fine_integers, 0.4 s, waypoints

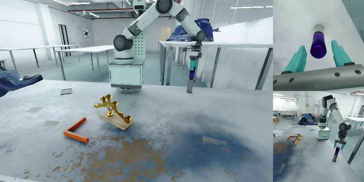R -23 503 201, 1 -1 -100, -88 47 -1, 62. Camera 1032 231 401, -92 -14 -36, -15 99 0
-2309,50297,20059,-16085,26943,-129,6163

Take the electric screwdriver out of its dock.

-2329,50317,14742,-16100,26940,3,6164
